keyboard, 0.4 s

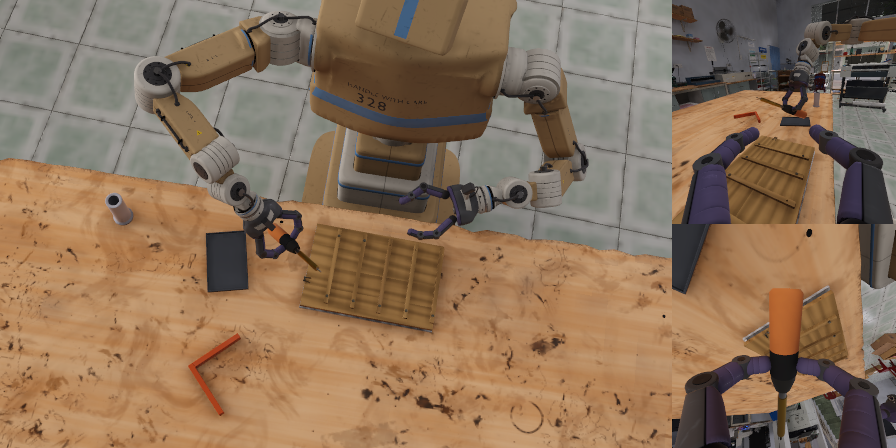R -67 1621 589, 51 83 -21, 67 -23 70, 23, tips 0 -20 130, 0 19 130. L 195 1544 629, -97 6 -22, -22 0 98, 58, tips 0 38 146, 0 -37 147. Base. Camera 1742, 2 93 37, 100 -2 0

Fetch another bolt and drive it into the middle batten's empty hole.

R> d38 r14 w3 i9 e14 l17 x15 index 0 1 0 L> d23 r13 w4 j2 x1
